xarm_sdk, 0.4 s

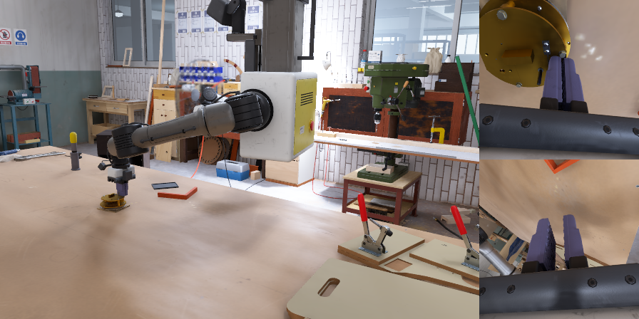R 489 -323 266, -7 60 -80, -34 -77 -54, 14. L 618 84 58, -1 1 -100, -24 -97 0, 1. Base. Camera -440 1363 557, 39 -90 -22, -92 -40 1
right.set_servo_cartesian([489.0, -323.3, 265.6, -146.0, 15.1, -14.1])
right.set_gripper_position(122)
left.set_servo_cartesian([618.2, 84.5, 58.3, -179.8, 0.4, -13.8])
left.set_gripper_position(13)
base.move(0.0, 0.0, 0.0)

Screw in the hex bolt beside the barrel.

right.set_servo_cartesian([489.2, -323.6, 265.6, -146.0, 15.1, -14.1])
left.set_servo_cartesian([620.0, 85.6, 58.3, -179.9, 0.5, -20.8])
left.set_gripper_position(82)
